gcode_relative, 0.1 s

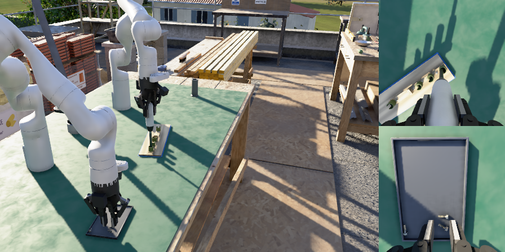R 502 -562 44, 0 0 -100, 99 14 0, 21. L 432 -105 200, 0 -1 -100, -36 -93 1, 32. Camera 958 -1223 702, -28 86 -42, 95 31 1

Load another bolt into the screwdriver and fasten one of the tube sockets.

T2 G91 G1 X0.0 Y0.0 Z0.0 A0.0 B0.0 C0.0 S0.0
